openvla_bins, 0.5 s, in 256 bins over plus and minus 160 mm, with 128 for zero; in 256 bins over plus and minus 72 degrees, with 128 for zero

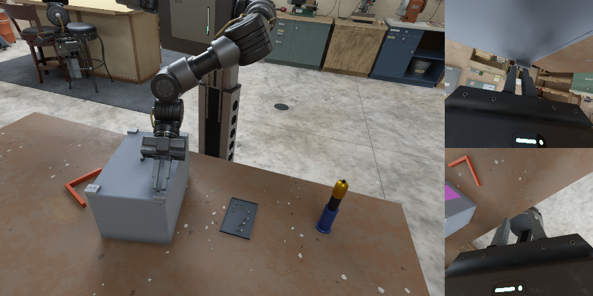R -587 -294 1028, 8 91 41, -74 -22 63, 39. L -159 93 650, -5 95 -32, 99 9 10, 12. Base. Camera 678, 5 -81 -58

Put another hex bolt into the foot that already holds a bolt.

128 128 128 128 128 128 91 151 99 141 141 124 132 28 128 128 128
